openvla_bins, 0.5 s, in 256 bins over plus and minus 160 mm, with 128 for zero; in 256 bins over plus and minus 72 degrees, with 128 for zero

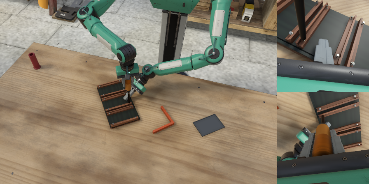R -54 -43 1237, 0 65 76, -97 17 -14, 33. L -73 35 1387, -66 75 4, -64 -59 49, 0. Base. Camera 1122, 0 -64 -77

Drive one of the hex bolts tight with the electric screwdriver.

128 116 125 128 128 128 53 128 128 128 128 128 128 7 128 128 128
